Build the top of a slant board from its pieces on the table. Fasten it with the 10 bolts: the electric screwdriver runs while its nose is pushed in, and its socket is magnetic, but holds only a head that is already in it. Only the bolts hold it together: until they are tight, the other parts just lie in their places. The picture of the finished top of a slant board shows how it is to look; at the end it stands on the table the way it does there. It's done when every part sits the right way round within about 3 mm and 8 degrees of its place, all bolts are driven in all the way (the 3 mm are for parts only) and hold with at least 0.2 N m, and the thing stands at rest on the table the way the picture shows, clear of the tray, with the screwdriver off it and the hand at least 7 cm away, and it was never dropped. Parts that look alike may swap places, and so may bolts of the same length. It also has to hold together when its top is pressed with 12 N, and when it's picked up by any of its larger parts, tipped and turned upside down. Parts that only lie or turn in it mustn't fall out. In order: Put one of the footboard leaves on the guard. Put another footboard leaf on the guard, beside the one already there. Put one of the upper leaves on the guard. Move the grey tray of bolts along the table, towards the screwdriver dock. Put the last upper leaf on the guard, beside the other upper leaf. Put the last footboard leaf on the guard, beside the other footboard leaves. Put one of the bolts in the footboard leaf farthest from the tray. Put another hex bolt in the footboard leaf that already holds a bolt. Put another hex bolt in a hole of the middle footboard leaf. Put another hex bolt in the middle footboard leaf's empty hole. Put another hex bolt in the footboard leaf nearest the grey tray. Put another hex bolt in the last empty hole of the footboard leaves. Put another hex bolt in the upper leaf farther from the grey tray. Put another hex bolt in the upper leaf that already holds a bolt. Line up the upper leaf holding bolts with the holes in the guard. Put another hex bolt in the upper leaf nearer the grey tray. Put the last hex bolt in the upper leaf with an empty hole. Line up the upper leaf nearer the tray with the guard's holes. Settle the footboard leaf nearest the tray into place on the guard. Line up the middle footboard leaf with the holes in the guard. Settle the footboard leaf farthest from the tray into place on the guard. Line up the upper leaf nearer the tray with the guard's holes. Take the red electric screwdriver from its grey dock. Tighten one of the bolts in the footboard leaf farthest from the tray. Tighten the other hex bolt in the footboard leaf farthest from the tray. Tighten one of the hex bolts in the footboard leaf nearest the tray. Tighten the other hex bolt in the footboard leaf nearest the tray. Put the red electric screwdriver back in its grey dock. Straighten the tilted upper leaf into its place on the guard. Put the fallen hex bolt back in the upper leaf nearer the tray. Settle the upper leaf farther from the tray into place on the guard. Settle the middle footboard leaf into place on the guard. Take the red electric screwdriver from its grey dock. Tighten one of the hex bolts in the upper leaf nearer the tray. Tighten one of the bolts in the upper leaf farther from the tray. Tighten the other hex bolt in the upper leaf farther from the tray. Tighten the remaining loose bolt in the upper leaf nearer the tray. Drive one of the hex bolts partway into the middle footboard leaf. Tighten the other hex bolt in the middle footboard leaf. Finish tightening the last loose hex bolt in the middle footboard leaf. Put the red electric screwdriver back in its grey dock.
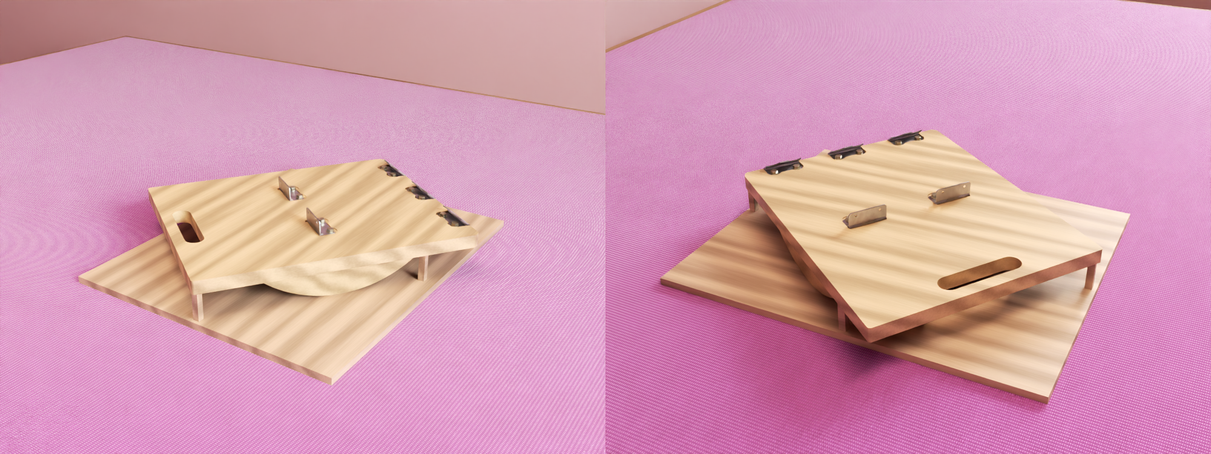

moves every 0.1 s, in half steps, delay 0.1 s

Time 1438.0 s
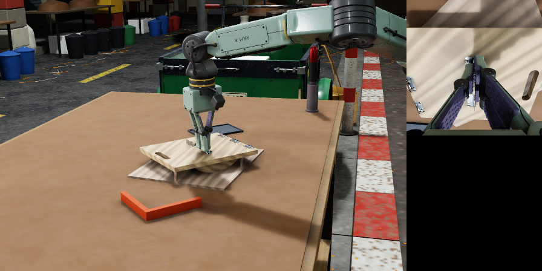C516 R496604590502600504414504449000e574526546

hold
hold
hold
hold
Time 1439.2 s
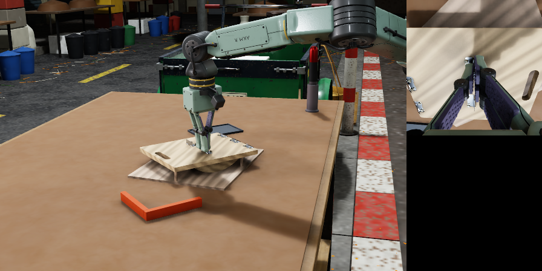C516 R496604590502600504414504449000e574526546

hold
hold
hold
hold
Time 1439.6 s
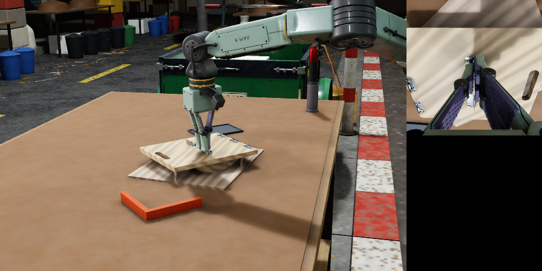C516 R496604590502600504414504449000e574526546

hold
hold
hold
hold
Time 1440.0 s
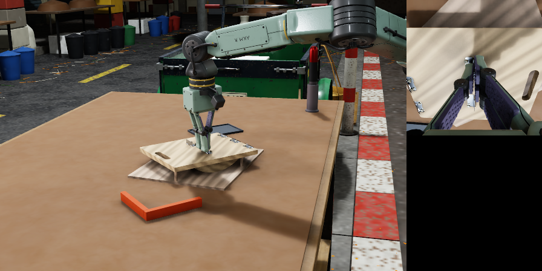C516 R496604590502600504414504449000e574526546

hold
hold
hold
hold
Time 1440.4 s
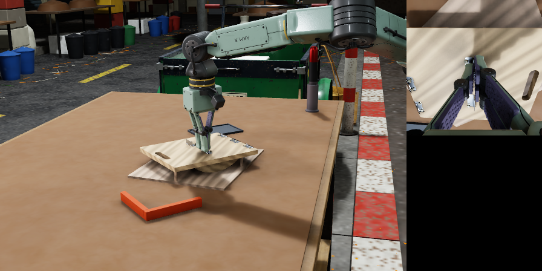C516 R496604590502600504414504449000e574526546

hold
hold
hold
hold
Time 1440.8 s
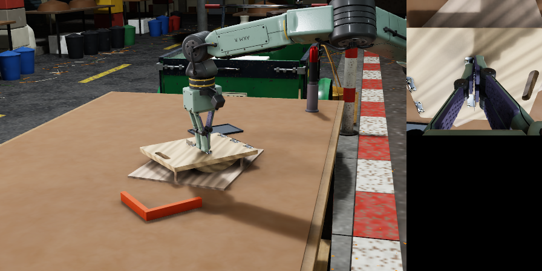C516 R496604590502600504414504449000e574526546

hold
R500496500
hold
R500494500
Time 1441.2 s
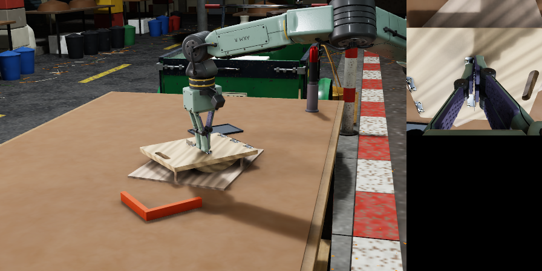C516 R496604590502600504414504449000e574526546

R500496500501500499500
hold
hold
hold
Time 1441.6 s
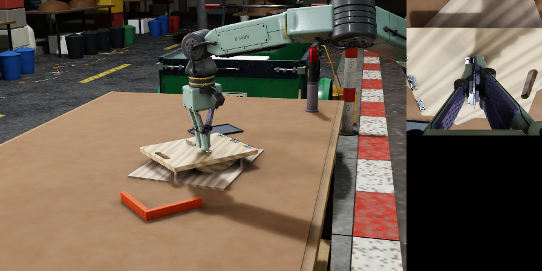C516 R496603590502600505414504449000e574526546

hold
hold
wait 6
R500502500
R500506500
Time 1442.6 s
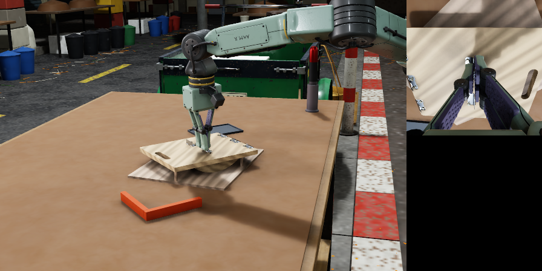C516 R496603590502600505414504449000e574526546

R499510499
hold
hold
hold
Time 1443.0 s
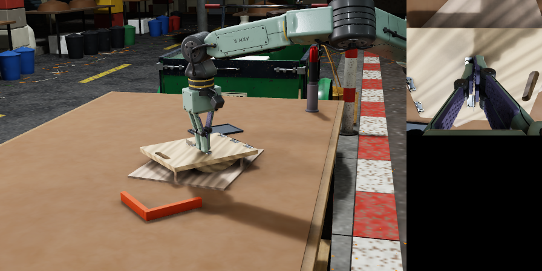C516 R496604590502600505414505449000e574527546

hold
hold
hold
hold
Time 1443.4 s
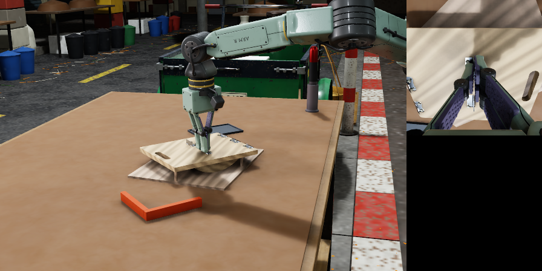C516 R496604590502600505414504449000e574527546

hold
hold
hold
hold
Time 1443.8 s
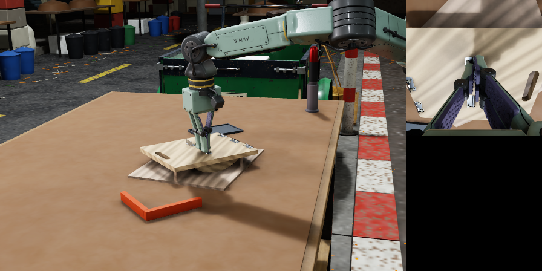C516 R496604590502600505414504449000e574527546

hold
hold
hold
hold
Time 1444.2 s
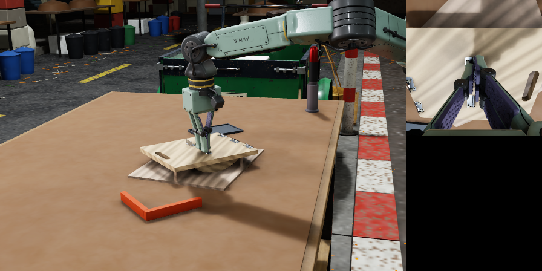C516 R496604590502600505414504449000e574527546

hold
hold
hold
hold
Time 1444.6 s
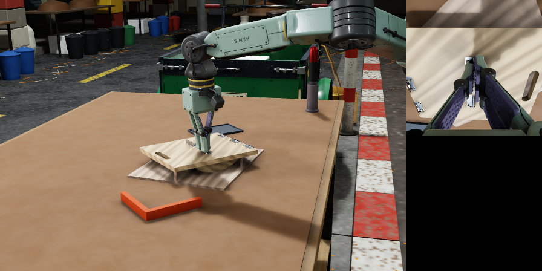C516 R496604590502600505414504449000e574527546

hold
hold
hold
hold
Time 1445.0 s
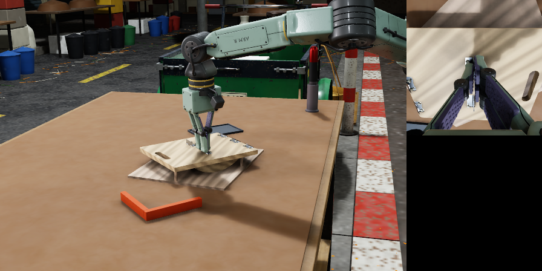C516 R496604590502600505414504449000e574527546

hold
hold
hold
hold
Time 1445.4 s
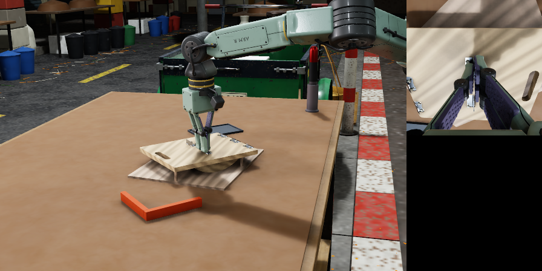C516 R496604590502600505414504449000e574527546

hold
hold
hold
hold
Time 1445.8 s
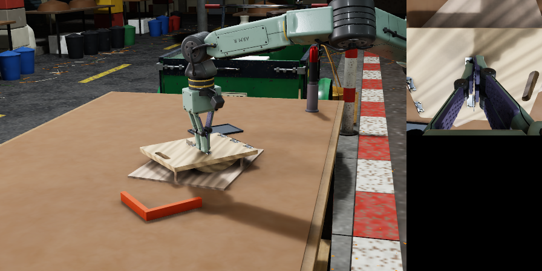C516 R496604590502600505414504449000e574527546

hold
hold
hold
hold
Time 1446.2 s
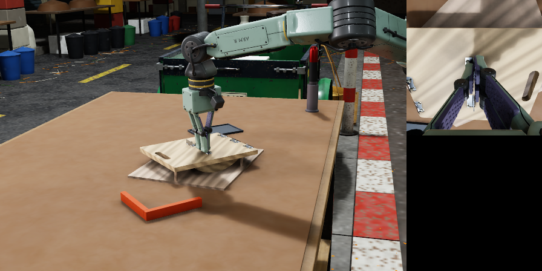C516 R496604590502600505414504449000e574527546

hold
hold
hold
hold
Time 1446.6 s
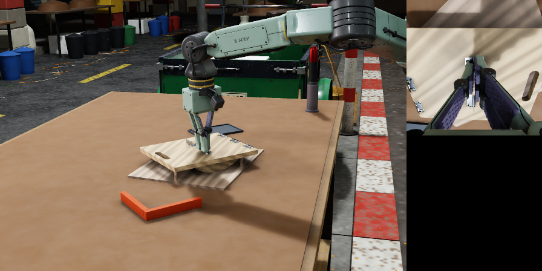C516 R496604590502600505414504449000e574527546

hold
hold
hold
hold
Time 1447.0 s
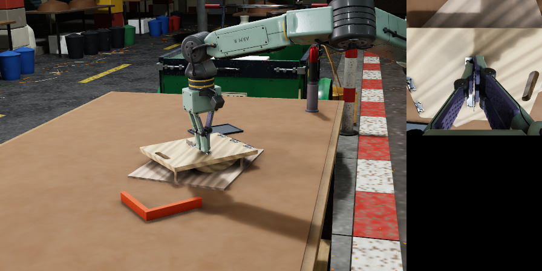C516 R496604590502600505414504449000e574527546

hold
hold
hold
hold
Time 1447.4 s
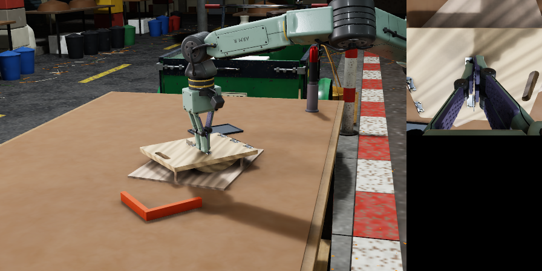C516 R496604590502600505414504449000e574527546

hold
hold
hold
hold
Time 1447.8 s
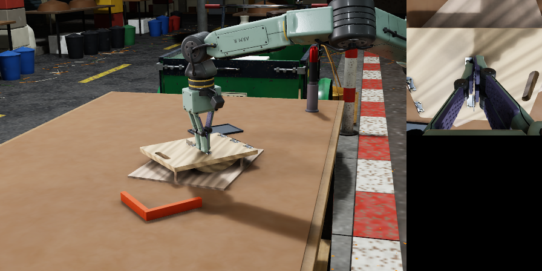C516 R496604590502600505414504449000e574527546

hold
hold
hold
hold
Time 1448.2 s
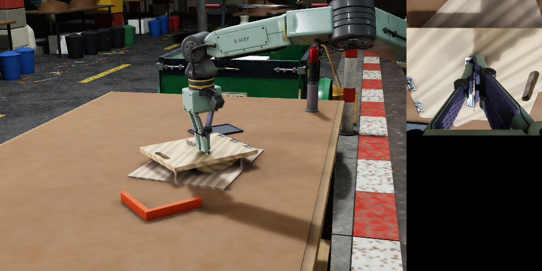C516 R496604590502600505414504449000e574527546

hold
hold
hold
hold
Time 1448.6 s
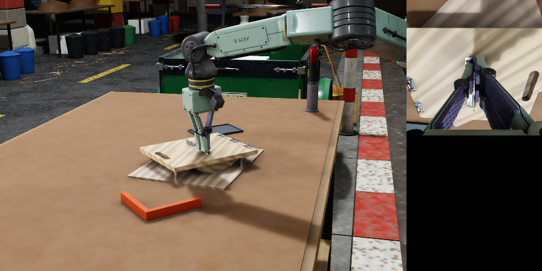C516 R496604590502600505414504449000e574527546

hold
hold
hold
R501500501
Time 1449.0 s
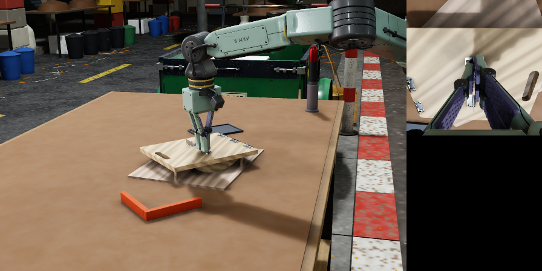C516 R496604590502600505414504449000e574527546

hold
hold
R500500500
hold
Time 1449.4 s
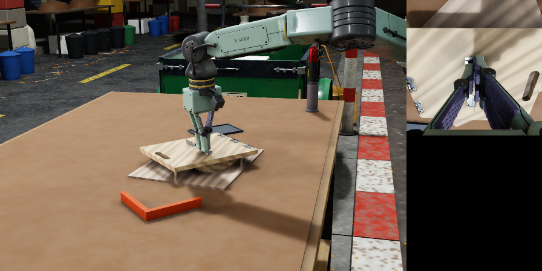C516 R496604590502600505414504449000e574526546

hold
hold
hold
hold
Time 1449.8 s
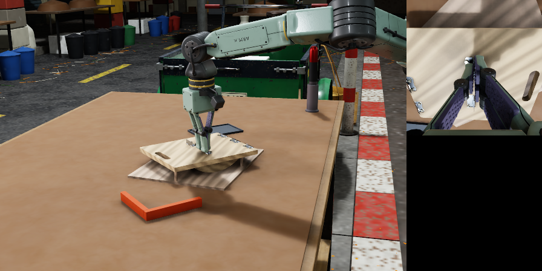C516 R496604590502600505414504449000e574526546

hold
hold
hold
hold
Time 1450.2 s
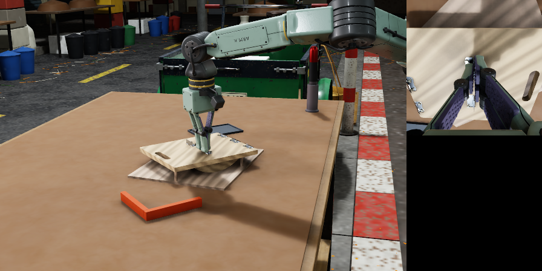C516 R496604590502600505414504449000e574526546

hold
hold
hold
hold
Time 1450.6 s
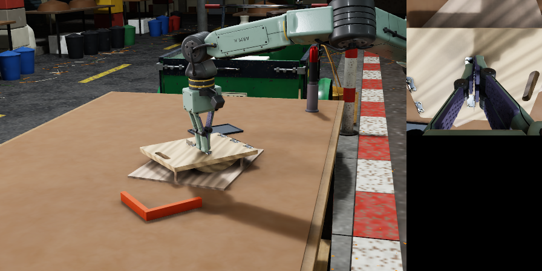C516 R496604590502600505414504449000e574526546

hold
hold
hold
hold
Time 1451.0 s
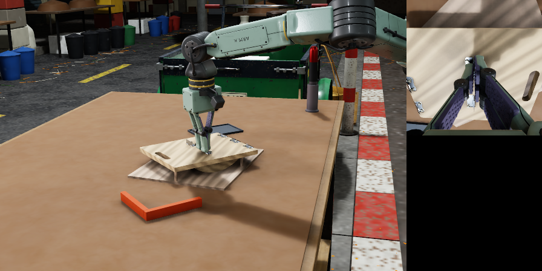C516 R496604590502600505414504449000e574526546

hold
hold
hold
hold
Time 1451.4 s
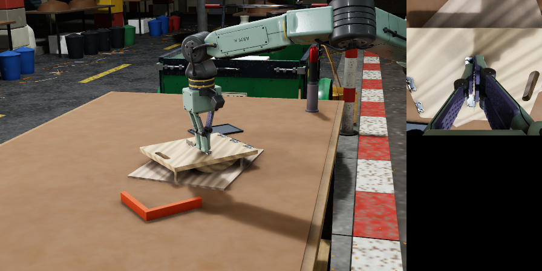C516 R496604590502600505414504449000e574526546

hold
hold
hold
hold
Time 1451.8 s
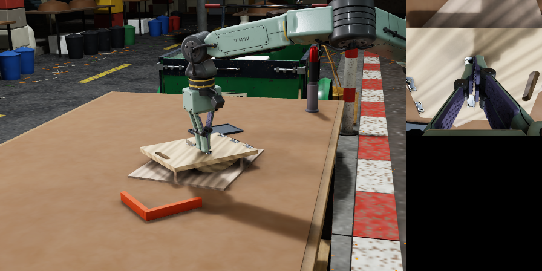C516 R496604590502600505414504449000e574526546

hold
hold
hold
hold
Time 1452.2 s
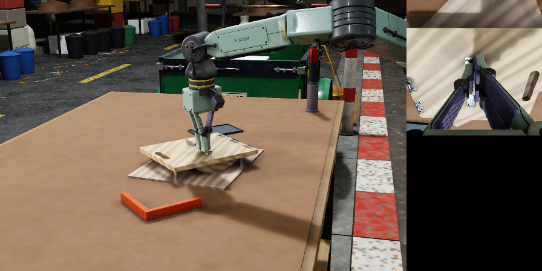C516 R496604590502600505414504449000e574526546

hold
hold
hold
hold
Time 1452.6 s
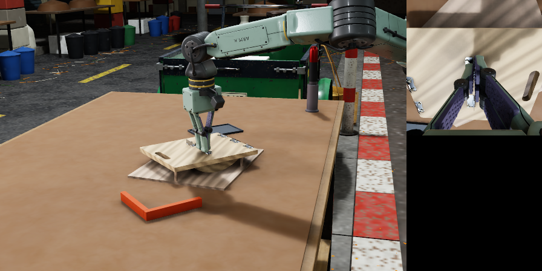C516 R496604590502600505414504449000e574526546

hold
hold
hold
hold
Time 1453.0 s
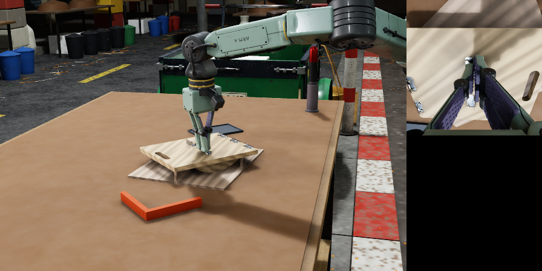C516 R496604590502600505414504449000e574526546

hold
hold
hold
hold
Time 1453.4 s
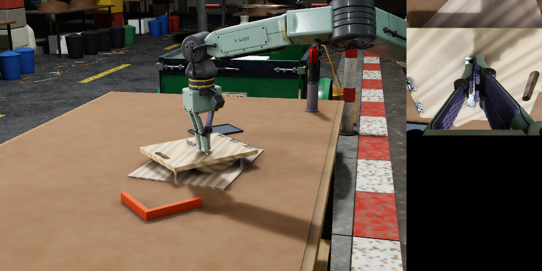C516 R496604590502600505414504449000e574526546

hold
hold
hold
hold
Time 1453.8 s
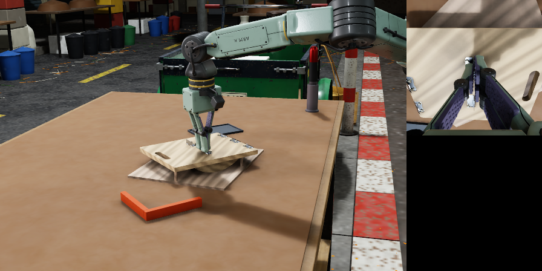C516 R496604590502600505414504449000e574526546

hold
hold
hold
hold
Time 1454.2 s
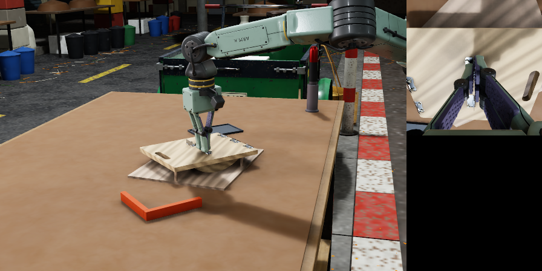C516 R496604590502600505414504449000e574526546

hold
hold
hold
hold
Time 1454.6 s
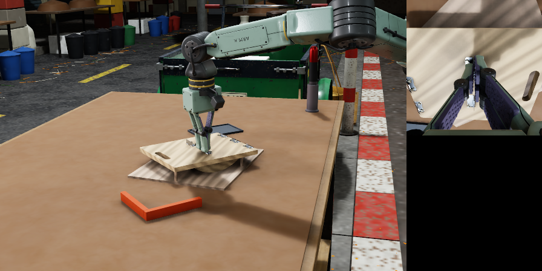C516 R496604590502600505414504449000e574526546

hold
hold
hold
hold
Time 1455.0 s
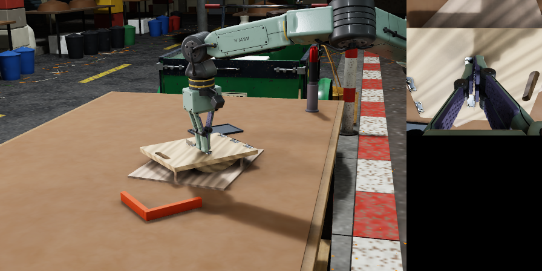C516 R496604590502600505414504449000e574526546

hold
hold
hold
R500500500500500500514
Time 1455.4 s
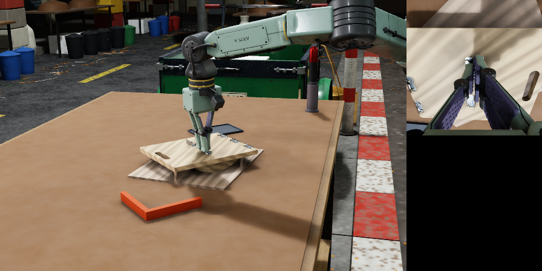C516 R496604590502600505414504449000e574526546

R500500500500500500503
hold
hold
R500496500
